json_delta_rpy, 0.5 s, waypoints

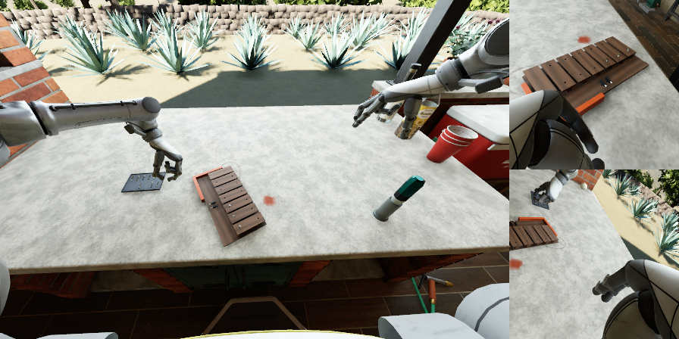R 539 -379 281, 0 0 -100, 64 77 0, 104, tips 9 -10 133, 26 112 135, 7 112 136, -11 43 71. L 554 303 77, -56 27 -79, -4 94 35, 0, tips 18 -39 123, 19 -64 124, 7 -47 80, -11 -44 71. Base. Camera 136 -4 549, 69 -3 -72, -4 -100 0

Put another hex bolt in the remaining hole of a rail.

{"right": {"position": {"x": 0.0, "y": 0.4, "z": -0.1}, "rotation": {"roll": -0.1, "pitch": 0.0, "yaw": 0.0}, "thumb": {"thumb_x": 0.4, "thumb_y": 0.0, "thumb_z": 0.6}, "index": {"index_x": 0.2, "index_y": 0.1, "index_z": -0.4}, "middle": {"middle_x": 0.0, "middle_y": 0.1, "middle_z": 0.0}, "ring": {"ring_x": 0.0, "ring_y": -0.3, "ring_z": -0.8}}, "left": {"position": {"x": 49.9, "y": 87.9, "z": -18.9}, "rotation": {"roll": -24.4, "pitch": -21.1, "yaw": 6.0}, "thumb": {"thumb_x": -0.3, "thumb_y": 0.6, "thumb_z": 0.0}, "index": {"index_x": -0.1, "index_y": -0.4, "index_z": -0.2}, "middle": {"middle_x": -0.1, "middle_y": -0.1, "middle_z": 0.2}, "ring": {"ring_x": 0.0, "ring_y": -0.1, "ring_z": -0.8}}}
